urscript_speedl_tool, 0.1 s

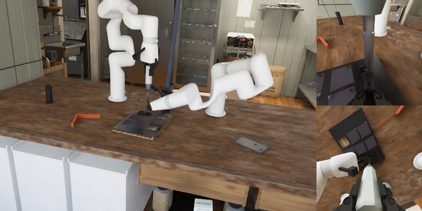R -33 328 1427, 0 100 -1, -66 1 75, 34. L -13 534 1410, -65 46 60, 67 0 74, 2. Camera 604, 2 35 94, 100 -5 0

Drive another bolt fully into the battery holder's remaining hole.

speedl(in_tool([0.000, 0.000, -0.007, -0.01, 0.00, -0.26]), a=5) # right
rq_move(255) # right
speedl(in_tool([0.000, 0.000, 0.000, 0.00, 0.00, 0.00]), a=5) # left
rq_move(253) # left
